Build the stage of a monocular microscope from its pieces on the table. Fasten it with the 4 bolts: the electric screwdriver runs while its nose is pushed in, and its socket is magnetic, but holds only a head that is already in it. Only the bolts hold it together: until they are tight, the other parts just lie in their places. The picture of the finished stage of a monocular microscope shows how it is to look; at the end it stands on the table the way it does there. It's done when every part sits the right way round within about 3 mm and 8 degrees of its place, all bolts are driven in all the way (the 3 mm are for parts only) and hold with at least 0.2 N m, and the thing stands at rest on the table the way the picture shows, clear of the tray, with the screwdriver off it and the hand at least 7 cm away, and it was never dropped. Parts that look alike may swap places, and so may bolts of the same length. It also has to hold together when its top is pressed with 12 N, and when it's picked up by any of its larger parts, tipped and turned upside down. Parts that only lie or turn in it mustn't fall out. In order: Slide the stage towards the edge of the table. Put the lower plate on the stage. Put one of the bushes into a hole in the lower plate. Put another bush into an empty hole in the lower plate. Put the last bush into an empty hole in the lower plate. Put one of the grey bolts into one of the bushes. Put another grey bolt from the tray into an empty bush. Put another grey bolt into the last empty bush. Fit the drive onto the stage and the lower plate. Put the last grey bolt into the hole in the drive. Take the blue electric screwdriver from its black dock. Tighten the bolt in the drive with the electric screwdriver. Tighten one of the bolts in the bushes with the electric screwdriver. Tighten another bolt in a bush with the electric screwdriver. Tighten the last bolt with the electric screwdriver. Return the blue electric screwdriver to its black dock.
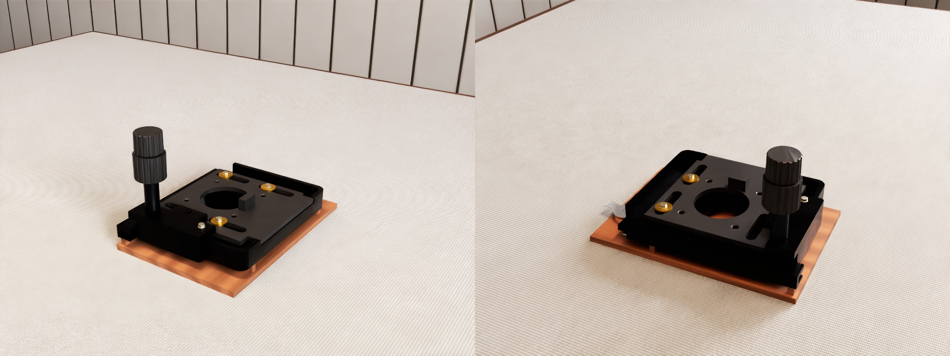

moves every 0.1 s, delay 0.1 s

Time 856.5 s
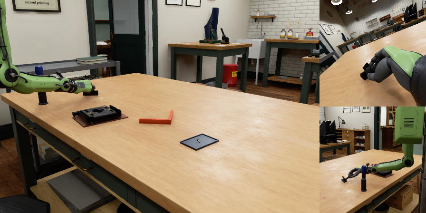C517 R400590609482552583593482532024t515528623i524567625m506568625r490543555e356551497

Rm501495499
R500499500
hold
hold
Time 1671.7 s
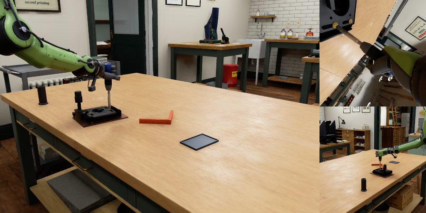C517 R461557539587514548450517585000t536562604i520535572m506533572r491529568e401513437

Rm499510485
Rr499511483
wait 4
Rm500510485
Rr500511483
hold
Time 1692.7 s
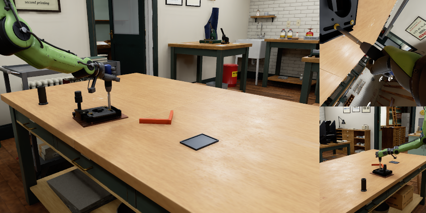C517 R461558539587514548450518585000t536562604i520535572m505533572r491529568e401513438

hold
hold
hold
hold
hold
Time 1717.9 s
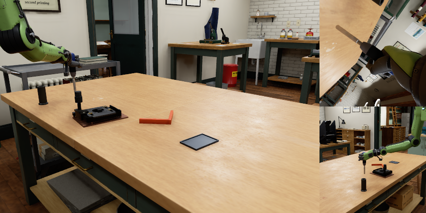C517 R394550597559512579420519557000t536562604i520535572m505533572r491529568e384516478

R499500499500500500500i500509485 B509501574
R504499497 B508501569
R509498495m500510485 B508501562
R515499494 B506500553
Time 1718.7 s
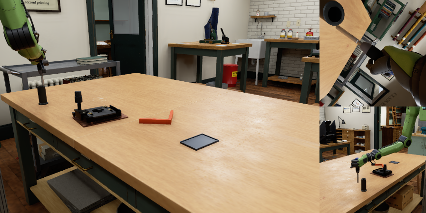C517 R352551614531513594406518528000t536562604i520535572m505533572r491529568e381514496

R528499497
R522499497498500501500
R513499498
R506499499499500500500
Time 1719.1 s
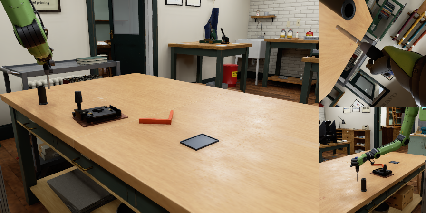C517 R361550614531514594406518528000t536562604i520535572m506533572r491529568e389512496

R502500500
hold
hold
hold
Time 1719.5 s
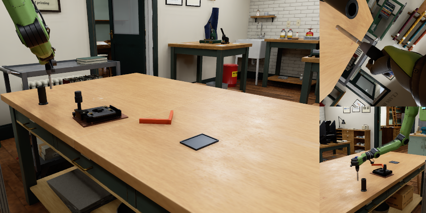C517 R362551614531514594406518529000t536562604i520535572m506533572r491529568e390512496

hold
hold
R500499500
Rm500510486
R500499499
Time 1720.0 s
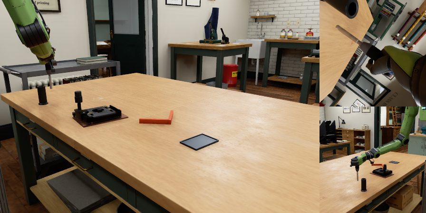C517 R362551614531514594406518529000t536562604i520535572m506533572r491529568e390512496

hold
hold
Rm500510485r500511483
hold
hold
hold
hold
hold
hold
hold
Rr499511483
hold
hold
Ri500509484
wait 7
R502495498
R506489496500499500500
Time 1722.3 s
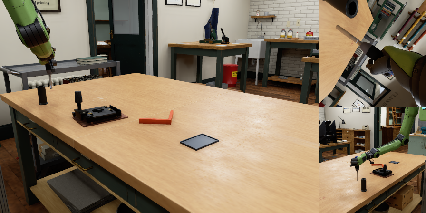C517 R362550614531514594406518529000t536562604i520535572m505533572r491529568e390512496

R504478493500498500500
R494467489500498501500
R483468481499498501500
R475482471499497500500
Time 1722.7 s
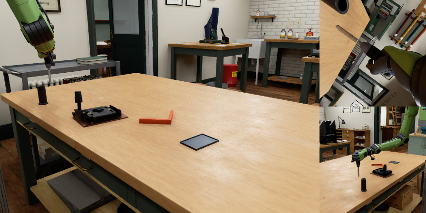C517 R360539610529514595405517526000t536562604i520535572m505533572r491529568e395510491

R476498473
R484507485
R493509496
R499507500
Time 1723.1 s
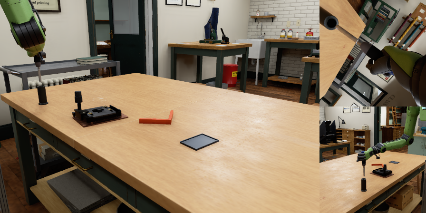C517 R353540603527514595405518524000t536562604i520535572m505533572r491529568e390512485

Ri500509485
R500500498
hold
Rm500509484
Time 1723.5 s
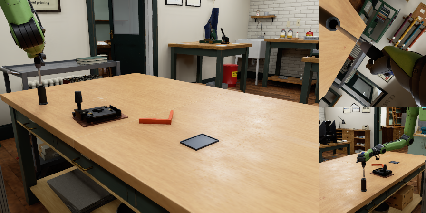C517 R353541603527514595405518524000t536562604i520535572m505533572r491529568e390513485

hold
hold
hold
hold
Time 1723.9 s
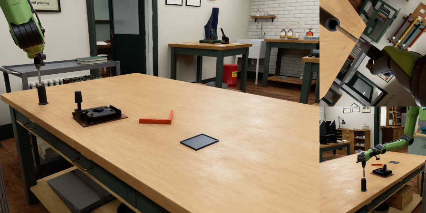C517 R353541603527514595405518524000t536562604i520535572m505533572r491529568e390513485

hold
Rr499511484
hold
Rm500510485
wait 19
R501502499500500501500
R502505500501500502500
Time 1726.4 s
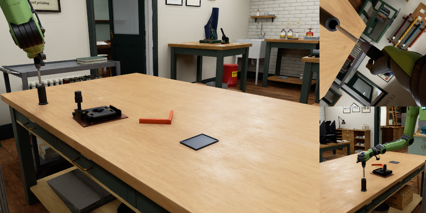C517 R353542603527514595405517524000t536562604i520535572m505533572r491529568e390513485

R502510499
R501514499
R500520498
R500525498
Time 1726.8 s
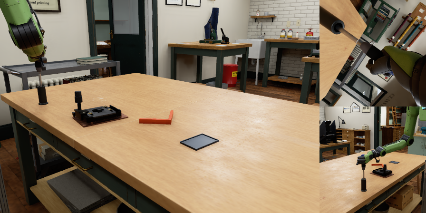C517 R353548603527513595404516525000t536562604i520535572m505533572r491529568e388513486

R500528498499501500500
R500529499r499511483
R501526499
R500519500500501501500
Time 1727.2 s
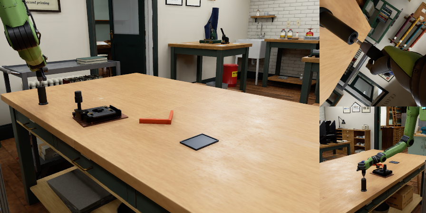C517 R354561603528513595405516526000t536562604i520535572m505533572r491529568e383514489

R500513500
R500508499499500500500
R500504499
hold
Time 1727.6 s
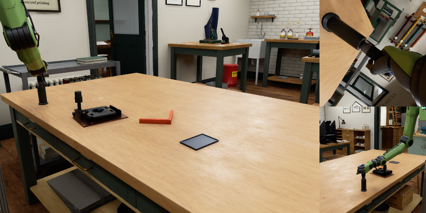C517 R354564603529513595405516527000t536562604i520535572m505533572r491529568e381515491

R500499499m501510486
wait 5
Ri501509485m500510485
R500500499
R500502499
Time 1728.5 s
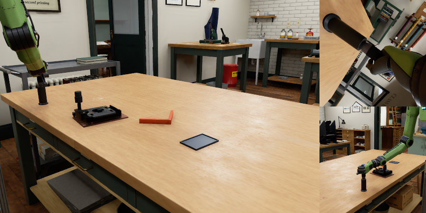C517 R354565603529513595405516527000t536562604i520535572m506533572r491529568e381515491

R499503499
R499504499i500509485
R499503500
R499503500
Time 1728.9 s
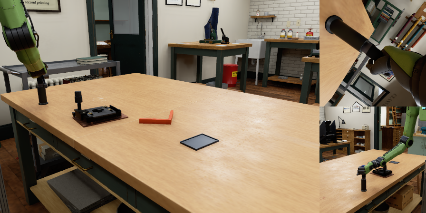C517 R353566603529513595405516527000t536562604i520535572m506533572r491529568e380515491

R500502499499500500500
hold
R500499500m500510485
hold
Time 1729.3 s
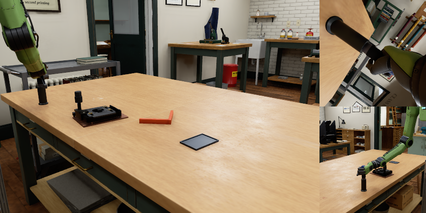C517 R353567603529514595405516527000t536562604i520535572m506533572r491529568e380515492

hold
hold
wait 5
R500500499501500500500i501505494m500505494r499506493
Rt499497505i500501504m500504498
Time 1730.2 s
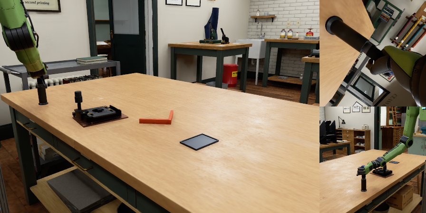C517 R353566603529512595405516527000t536562604i520536573m505534573r491530569e380515492

Rt499477517i501506531m500507515r499503501
Rt490451522i502533551m499532543r498517535
Rt484442516i503567546m499563549r497553551
Rt487451504i500560522r496567545
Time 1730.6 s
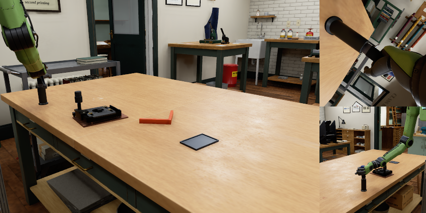C517 R353567603529513595405516527055t525510627i522583628m504577623r488560616e380515492

Rt488469496i500536500m499542509r499559517
Rt492485496i499512496m500518499r500530500
Rm500510499r501513498
hold
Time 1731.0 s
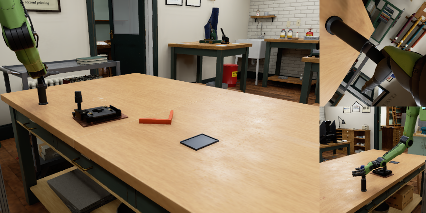C517 R353567603529513595405516527096t515489623i521600626m504605625r488604622e380515492

hold
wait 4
R500500499
R499499494500500500500
R497498487500499500500
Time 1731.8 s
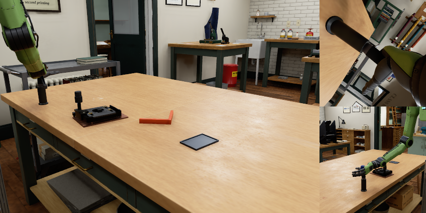C517 R353567603529513595405516527096t515488623i521601626m504607625r488607622e380515491

R494496478
R492494472500498500500
R491493468
R491494469500499500500
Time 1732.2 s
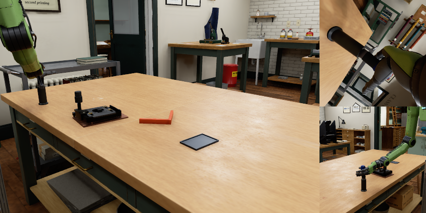C517 R351565593527513595404516525096t515488623i521601626m504607625r488607622e381515480

R492496473500499500500
R494497479
R497498486
R498499492
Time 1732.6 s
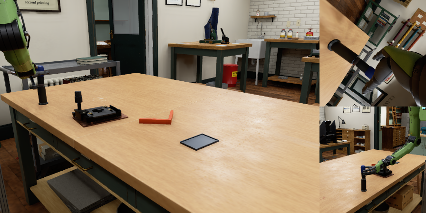C517 R348563582526513596404516523096t515488623i521601626m504607625r488607622e381514471

R499499497
hold
hold
hold
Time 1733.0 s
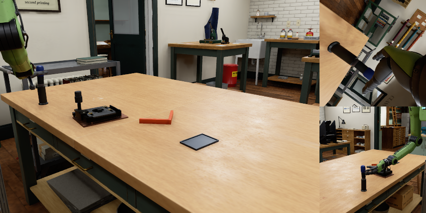C517 R347563581525513596404516523096t515488623i521601626m504607625r488607622e381513470

hold
hold
hold
hold
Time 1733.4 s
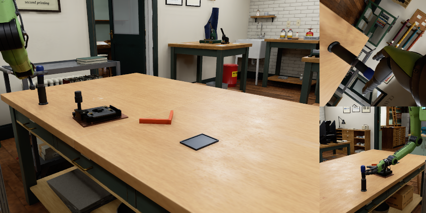C517 R347563581525513596404516523096t515488623i521601626m504607625r488607622e381513470

hold
hold
hold
hold
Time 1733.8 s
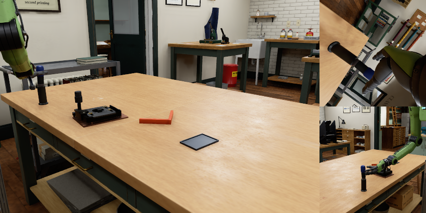C517 R347563581525513596404516523096t515488623i521601626m504607625r488607622e381513470

done
